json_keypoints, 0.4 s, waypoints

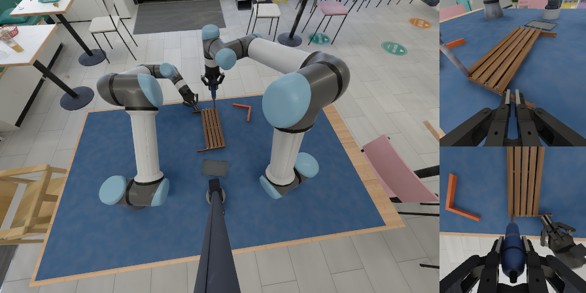R 591 -60 216, 0 0 -100, -5 100 0, 30. L 602 69 42, -71 -46 -53, -50 86 -8, 6. Camera -100 -8 842, 43 -6 -90, -13 -99 0
{"right": {"points": [591.4, -59.4, 335.6, 592.4, -84.6, 215.7, 590.0, -34.7, 215.5]}, "left": {"points": [688.1, 124.1, 104.9, 595.9, 79.9, 40.8, 608.8, 57.5, 42.9]}}

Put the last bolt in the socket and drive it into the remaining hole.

{"right": {"points": [591.5, -59.4, 336.6, 591.7, -69.7, 216.6, 590.8, -49.6, 216.6]}, "left": {"points": [687.5, 123.8, 100.7, 595.2, 80.6, 35.8, 609.0, 56.4, 38.3]}}
